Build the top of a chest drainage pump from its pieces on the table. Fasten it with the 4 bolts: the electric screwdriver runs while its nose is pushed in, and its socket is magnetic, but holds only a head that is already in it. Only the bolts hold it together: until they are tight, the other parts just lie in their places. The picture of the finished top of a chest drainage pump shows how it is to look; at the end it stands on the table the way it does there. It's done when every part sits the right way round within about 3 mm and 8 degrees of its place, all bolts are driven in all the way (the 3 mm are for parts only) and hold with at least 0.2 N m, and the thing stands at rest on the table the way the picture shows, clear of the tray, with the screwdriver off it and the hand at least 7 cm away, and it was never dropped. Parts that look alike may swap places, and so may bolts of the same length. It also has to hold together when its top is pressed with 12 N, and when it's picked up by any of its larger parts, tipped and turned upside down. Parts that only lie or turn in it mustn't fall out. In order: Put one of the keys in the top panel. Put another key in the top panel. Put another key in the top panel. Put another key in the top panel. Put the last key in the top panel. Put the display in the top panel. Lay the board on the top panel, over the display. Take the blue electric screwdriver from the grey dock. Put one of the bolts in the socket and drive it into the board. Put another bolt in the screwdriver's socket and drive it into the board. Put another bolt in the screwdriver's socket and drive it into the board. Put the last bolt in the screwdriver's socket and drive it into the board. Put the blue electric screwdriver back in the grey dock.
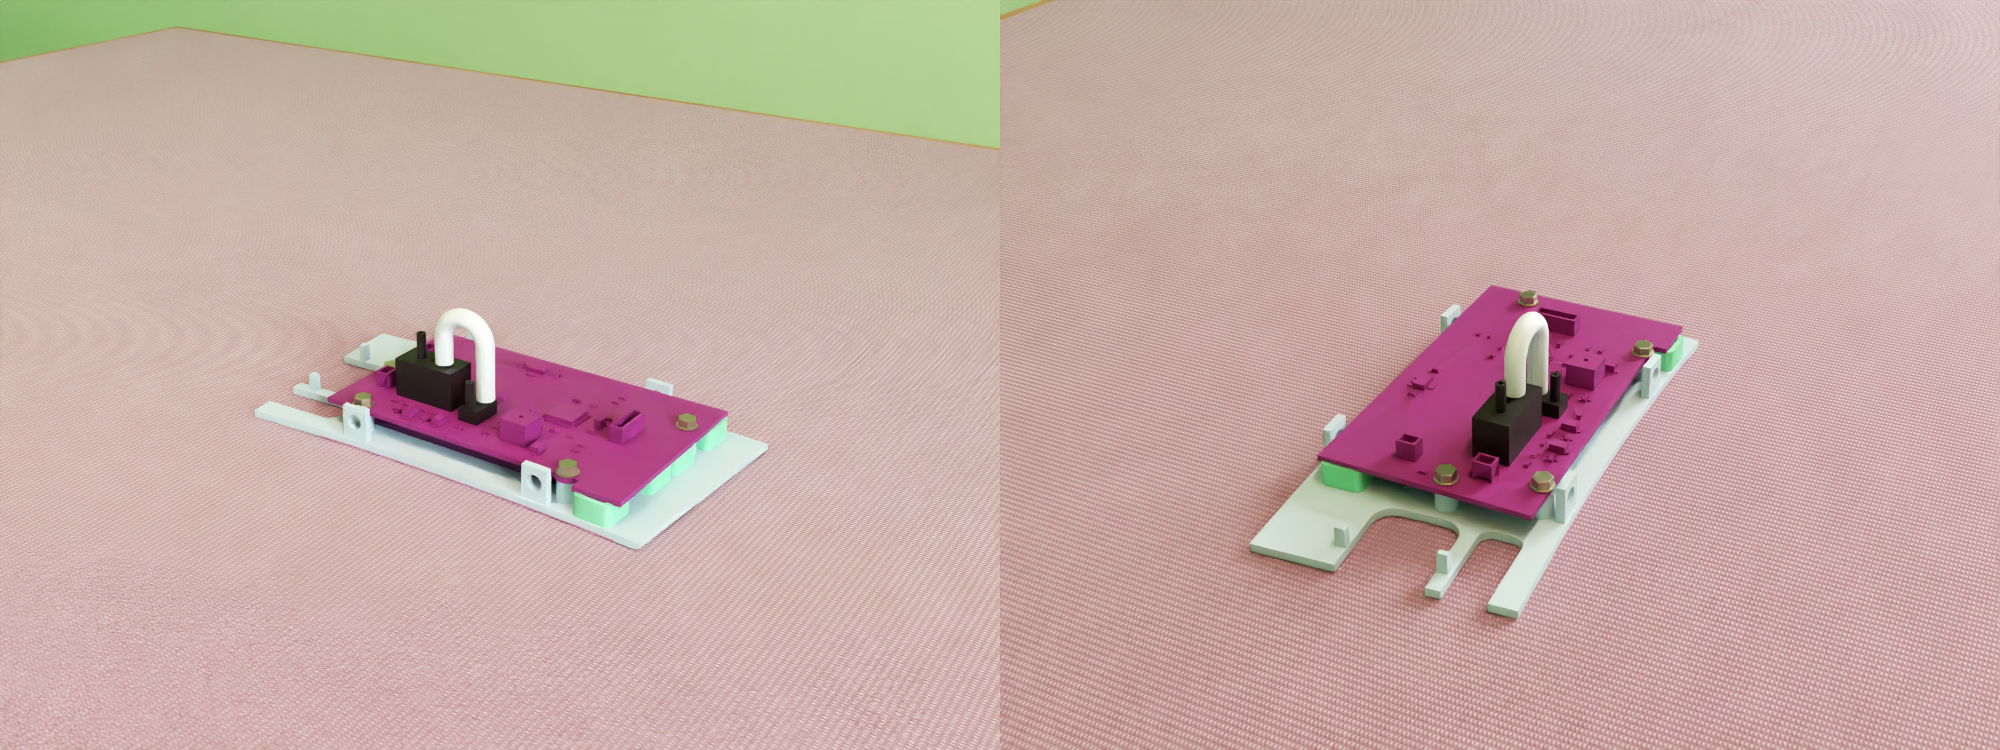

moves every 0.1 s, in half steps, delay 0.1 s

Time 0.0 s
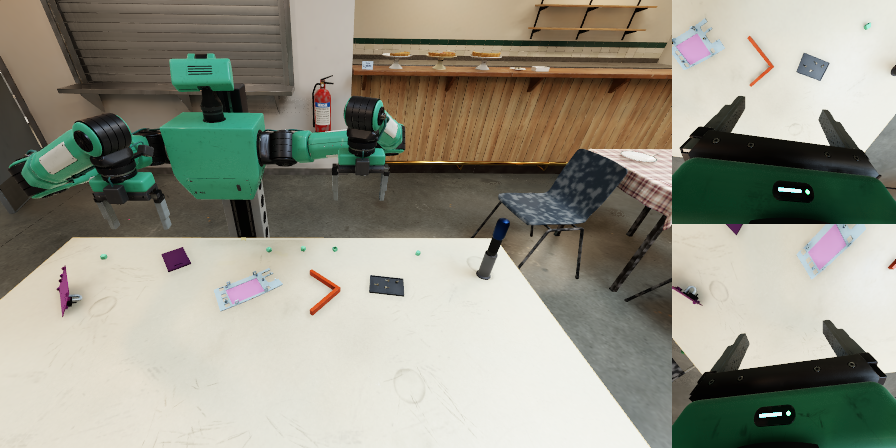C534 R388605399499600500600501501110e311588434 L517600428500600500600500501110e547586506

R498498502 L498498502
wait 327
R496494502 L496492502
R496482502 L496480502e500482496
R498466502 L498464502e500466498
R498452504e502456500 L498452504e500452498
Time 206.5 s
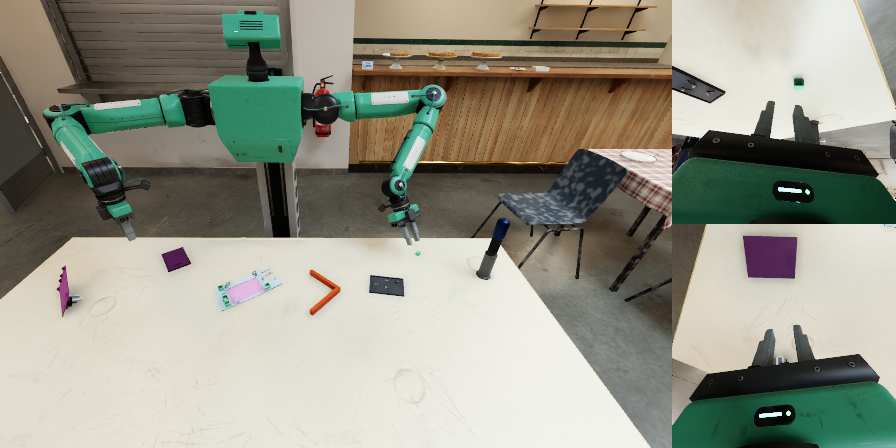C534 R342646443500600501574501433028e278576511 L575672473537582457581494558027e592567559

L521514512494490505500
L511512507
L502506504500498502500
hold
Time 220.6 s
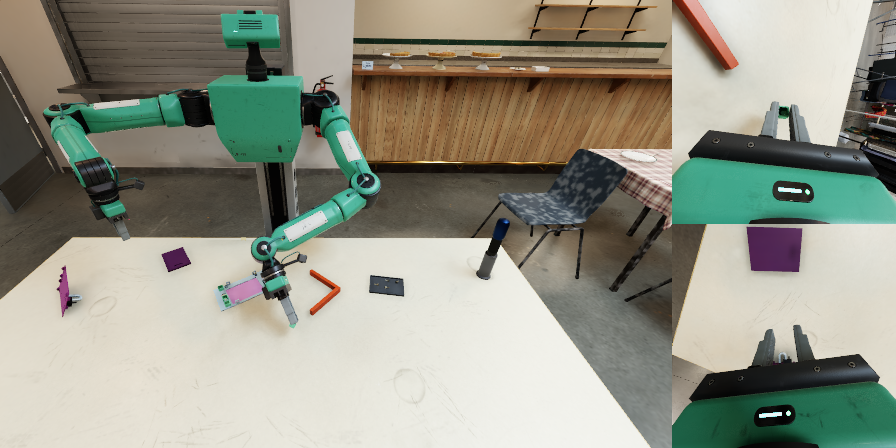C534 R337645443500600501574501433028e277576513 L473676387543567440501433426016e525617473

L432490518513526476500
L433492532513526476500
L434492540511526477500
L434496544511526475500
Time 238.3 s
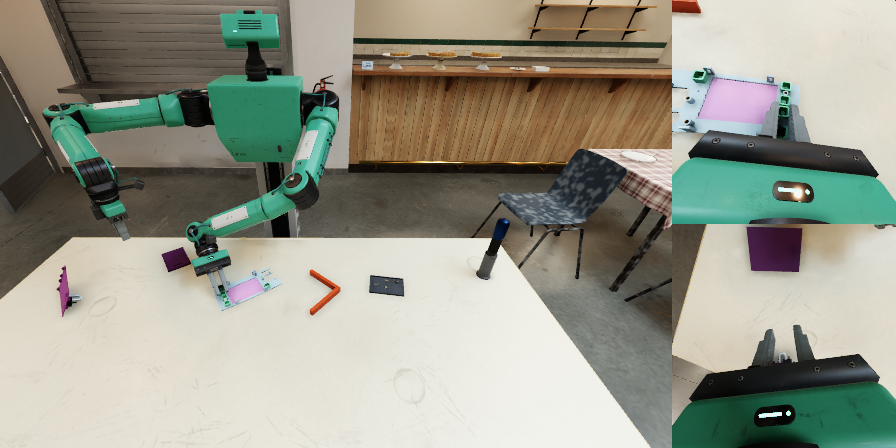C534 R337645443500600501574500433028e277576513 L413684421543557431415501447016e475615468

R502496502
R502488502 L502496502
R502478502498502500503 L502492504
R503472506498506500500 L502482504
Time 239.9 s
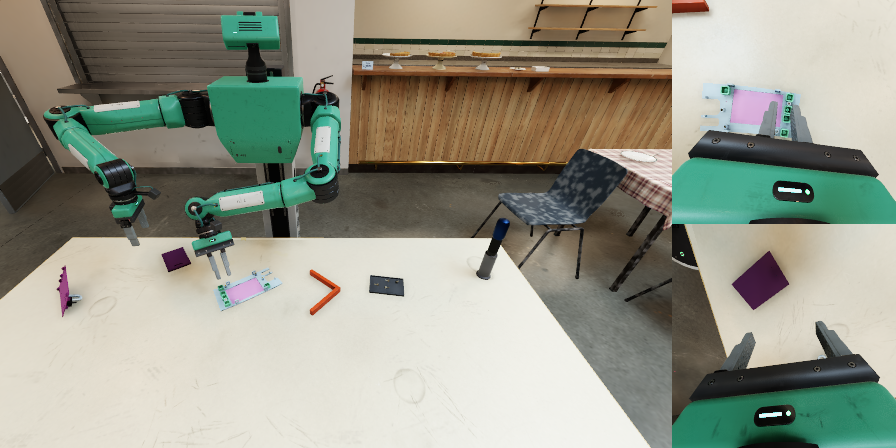C534 R346650451500600500517500402090e277578512 L418666421529584454415500447020e492606462

R519524522500538500500 L519490504528500519500
R518524520500538500500 L517488504530500519500
R518524518500538500500 L516488502530500519500
R518526516500538500500 L518486502530500519500
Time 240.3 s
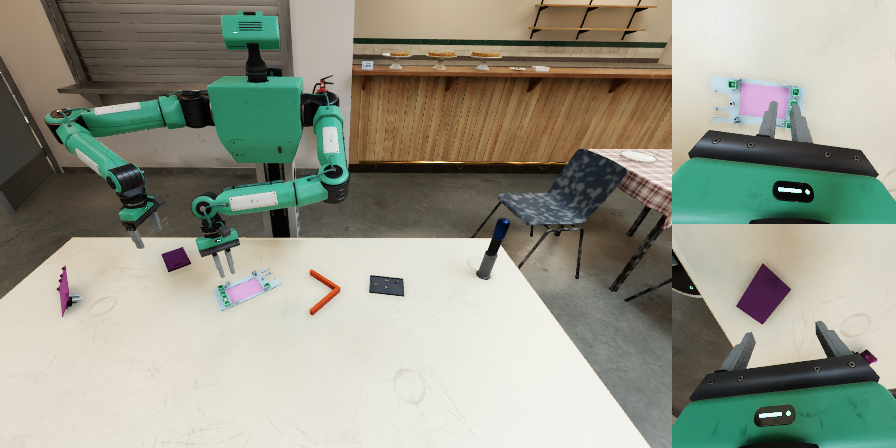C534 R349656454499600500490500401090e278580511 L421664422517595473415500447020e500606463

R518526516498538500500 L517486504528500519500
R518526516498538500500 L515486504526500517500
R518524516500538500500 L511488507524500513500
R520524518500538500500 L507490505517500510500
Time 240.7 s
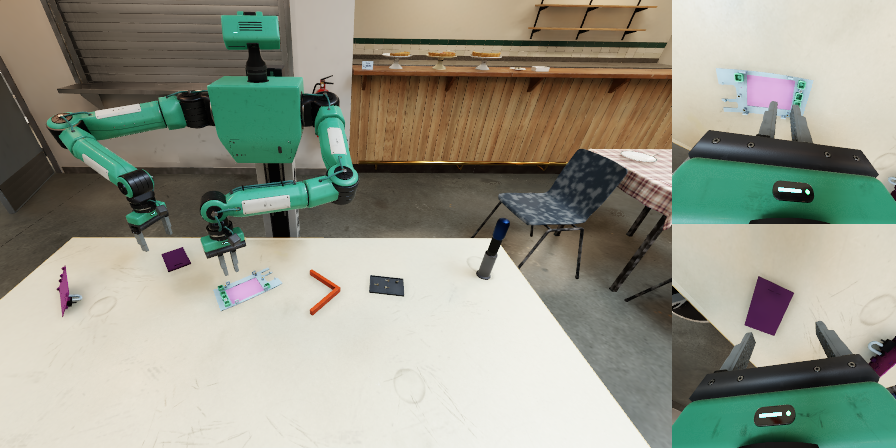C534 R352661457499600500463499407090e279583510 L424661422504600493415500447020e506607464

R520522516498538500500e510508485 L504494504511500507500
R520522518498538500500 L502496502
R518524516500538500500 L502498502502500502500
R518528518500536500500
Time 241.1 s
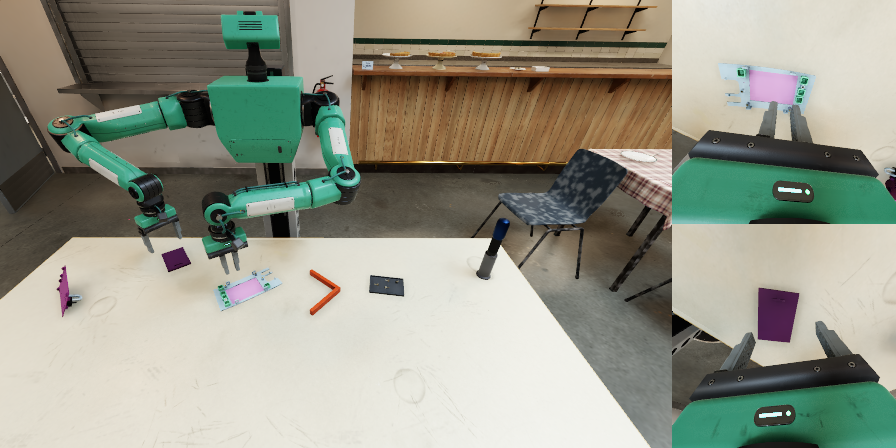C534 R356667460499600499439499421090e280585508 L425660422500600500415500448020e508608464

R518528516500534500500 L502498502
R516528514500528500500
R511528511498522500500
R507522507498514500500
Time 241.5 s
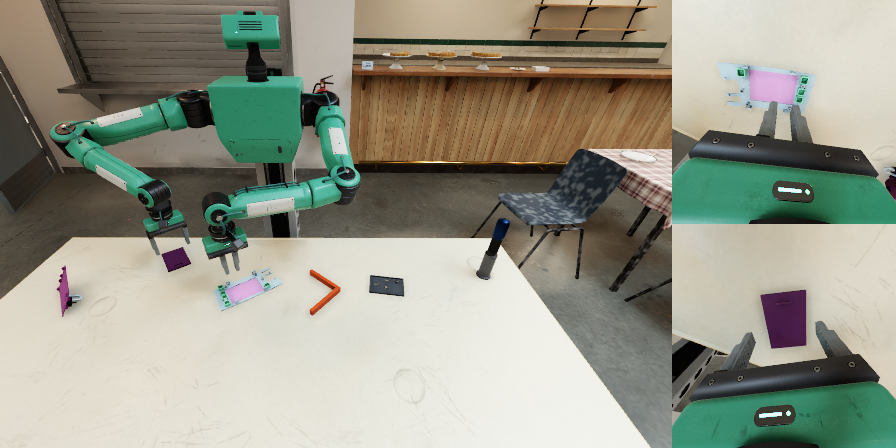C534 R359673463499600500422499437090e282589506 L425660422500600500415500448020e508608464

R505516506500506500500
R502508502500502500500
R502502502
hold
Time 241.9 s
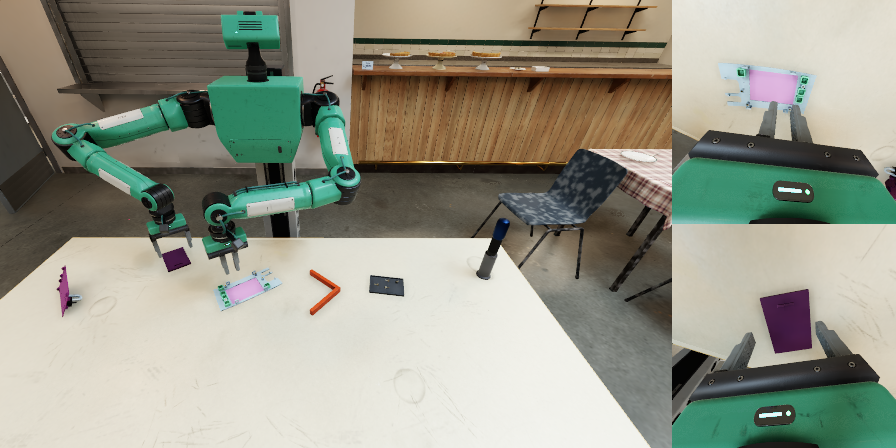C534 R360676464499600499419499441090e283591505 L425660422500600500415500448020e508608464

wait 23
R500502502
R496508502
R494518503
R492524501502500498500
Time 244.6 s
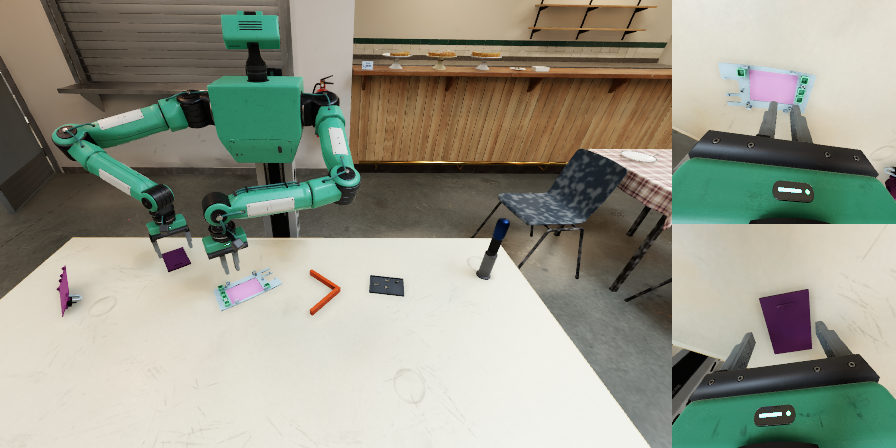C534 R359677464499600499419499441090e282591505 L425660422500600500415500448020e508608464

R492528501
R492526499
R496522500
R498516502
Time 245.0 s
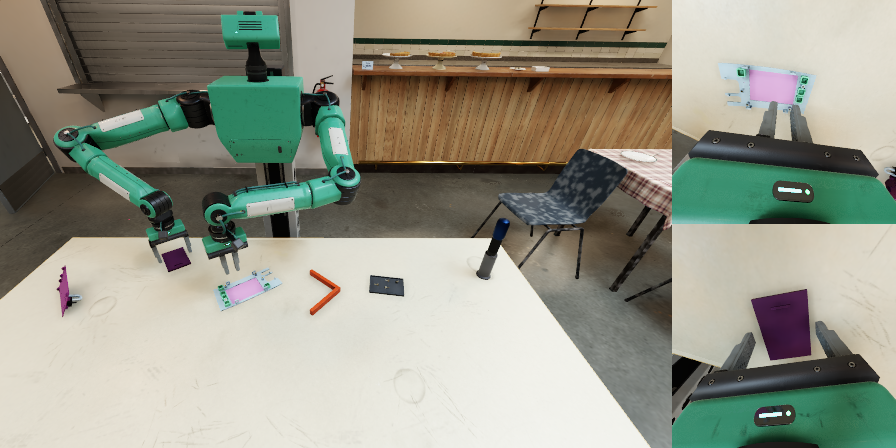C534 R358682464500600500419500441090e282593506 L425660422500600500415500448020e508608464

R500510502
R500506502
hold
R502500502
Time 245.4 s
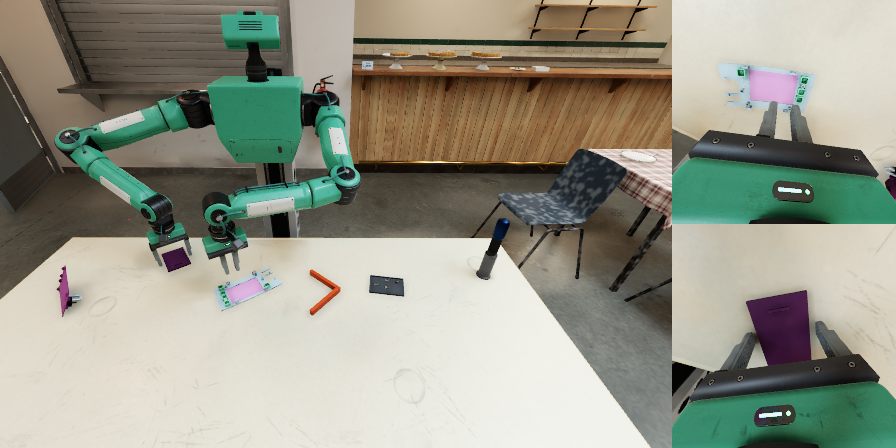C534 R357686464500600500419500441090e283595506 L425660422500600500415500448020e508608464

R502498502500502500460
R502498502500502500460
R500498502500500500460
R500498502500500500490
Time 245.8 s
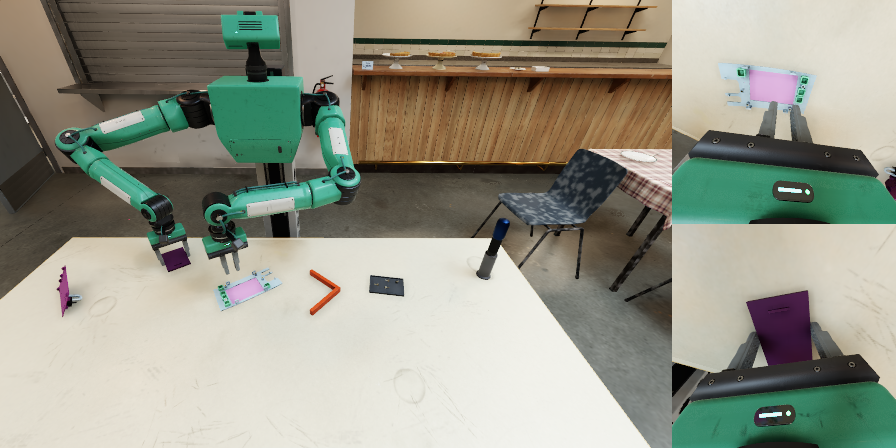C534 R357686464500600500419500441075e283595506 L425660422500600500415500448020e508608464

R500498502500500500490
R502498502500500500490
hold
hold
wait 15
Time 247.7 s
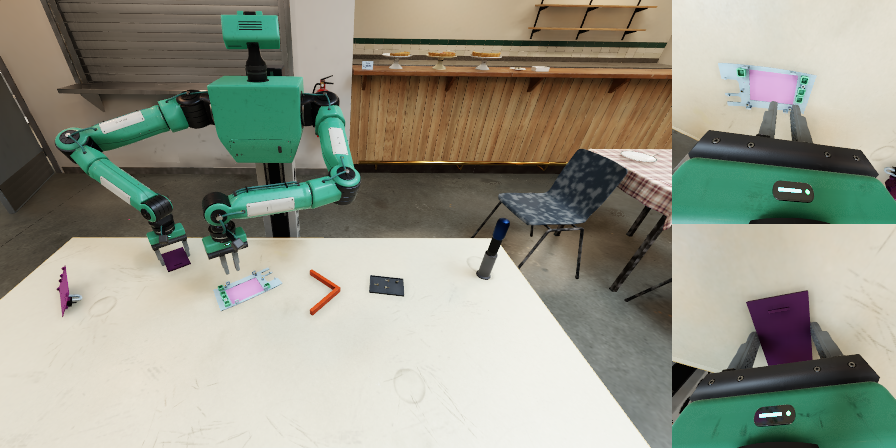C534 R357686464501600500419501441075e283595506 L425660422500600500415500448020e508608464

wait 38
R500496500
R500488502 L506494501
R500476502e498486498 L512488503
R502456504 L528482503
R506436503500498500500 L547482503
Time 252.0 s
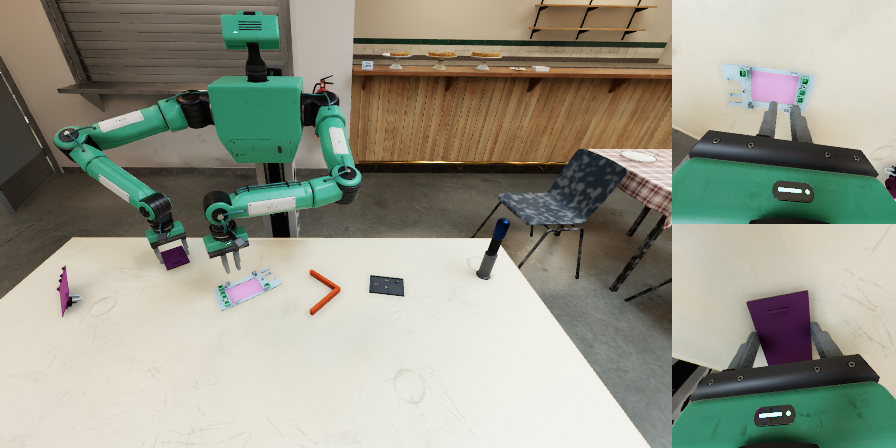C534 R357684464501600500419501441075e282594507 L426659422500600500415500448020e509608464

R514432500500492502500 L569486504
R523438493500486502500 L587492504e572490518
R538456484500478500500 L595498501
R552474476500472500500 L595500499
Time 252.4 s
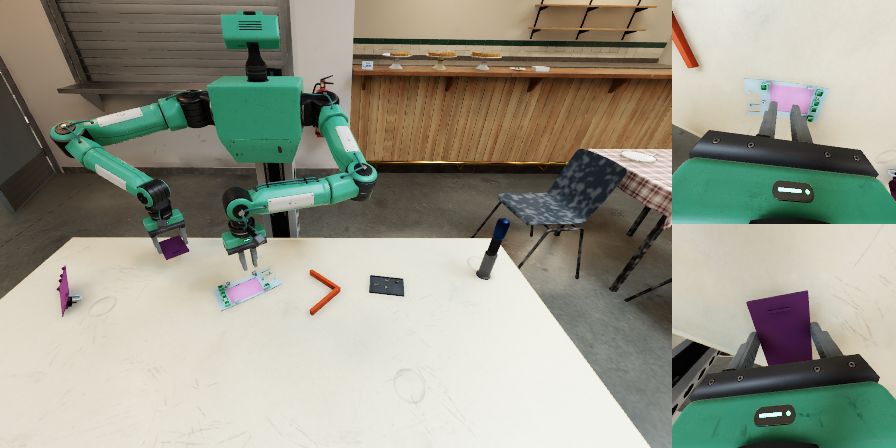C534 R360670463500600500423500436075e282589506 L441657422500600500415500447020e520606467

R559490473500466500500 L593504502
R561498471500464500500 L593502502
R563500473500464500500 L593504504
R564500475498464500500e552502442 L593506502
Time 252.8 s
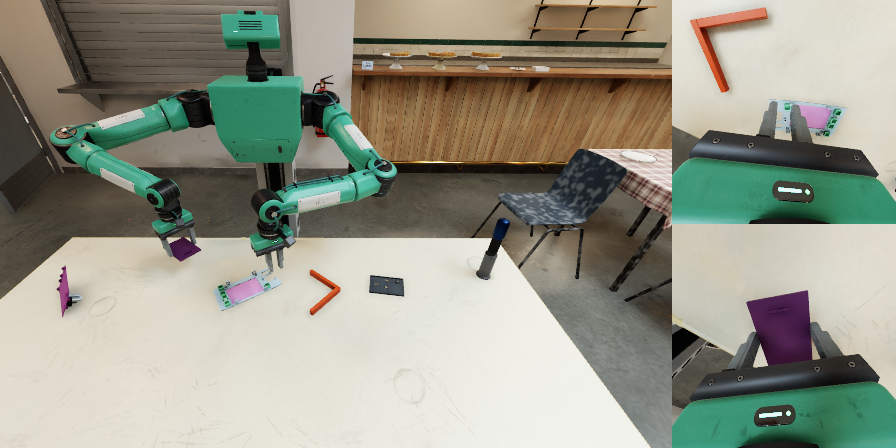C534 R372669457500600501441501419075e289590495 L460658422500600500415500448020e536605473

R563498473498462500500 L595504503
R559498471500462500500 L597500505
R557498471500462500500 L599500505
R557498471500462500500 L601502503
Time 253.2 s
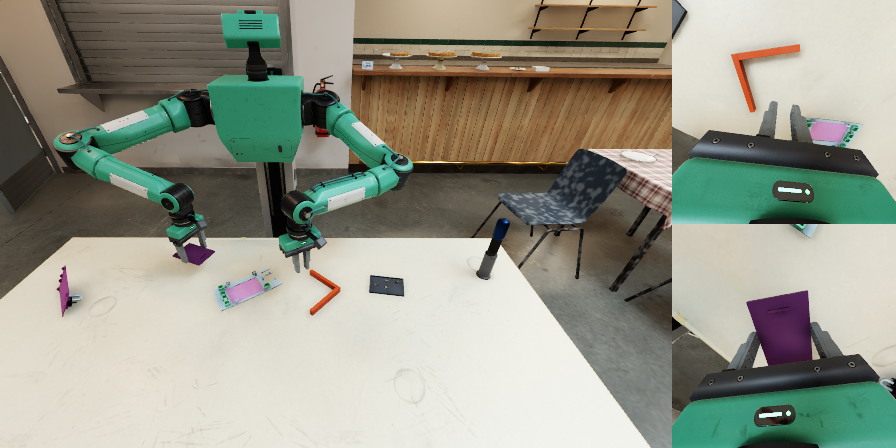C534 R385669450500600501465501406075e300590484 L480659423500600500415500448020e550604481

R557496471500464500500 L589502502
R557496471500464500500 L575502502
R559498471500462498500 L557500502
R561498471500462498500 L538500500
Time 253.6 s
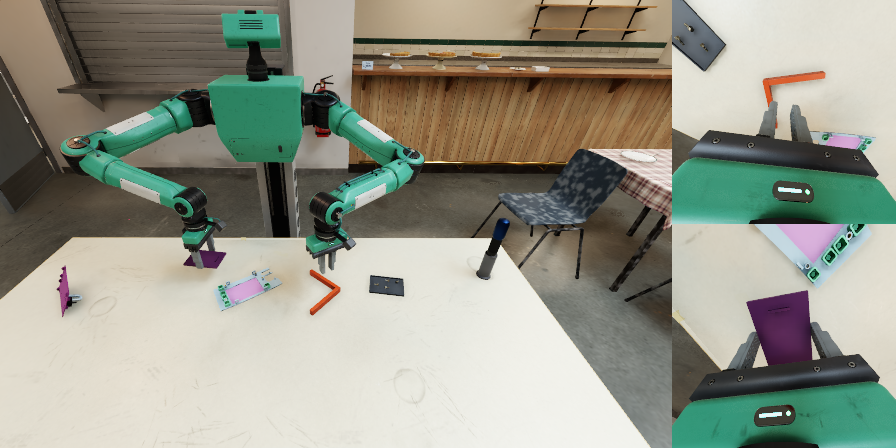C534 R397669444499600501492501400075e311591475 L498659423500600500415500448020e560602490

R561498469498464500500 L520500500
R559500469498464500500e564496465
R559498469500462500500 Le500494496
R557494469500462500500
